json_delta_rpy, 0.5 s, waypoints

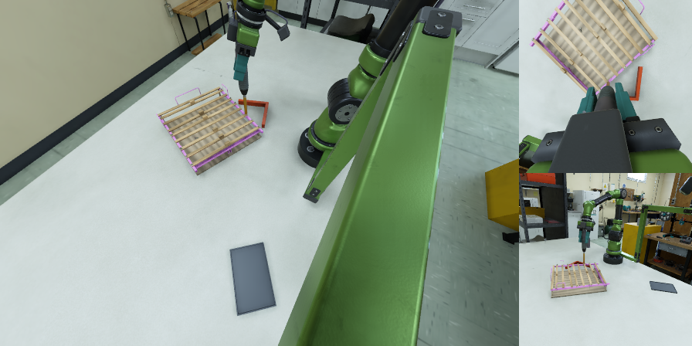R 314 30 220, 25 16 -95, 55 -84 0, 34. Camera 12 444 528, 23 -41 -88, -87 -49 0

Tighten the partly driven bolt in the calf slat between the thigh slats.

{"arm": {"position": {"x": -0.2, "y": -0.2, "z": -7.5}, "rotation": {"roll": -0.1, "pitch": 0.1, "yaw": 0.0}, "grip": 0.00}}
